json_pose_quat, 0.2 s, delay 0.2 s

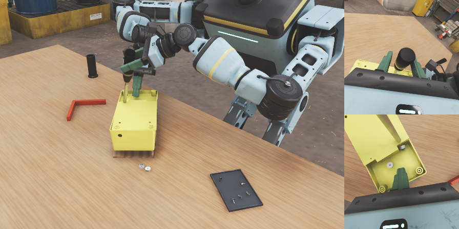R 492 -191 110, 42 23 -88, 49 -87 1, 0. L 570 -129 265, 56 -71 -42, -72 -67 18, 48. Base. Camera 1160 668 656, -61 -61 -51, -71 70 0
{"right": {"position": [0.492, -0.191, 0.110], "rotation": [0.059, -0.937, -0.245, -0.241], "gripper": 0.000}, "left": {"position": [0.570, -0.129, 0.265], "rotation": [0.283, 0.792, -0.290, 0.458], "gripper": 0.048}, "base": [0.000, 0.000, 0.000]}

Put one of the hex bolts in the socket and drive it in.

{"right": {"position": [0.492, -0.193, 0.093], "rotation": [0.056, -0.941, -0.242, -0.228]}, "left": {"position": [0.572, -0.129, 0.264], "gripper": 0.002}}
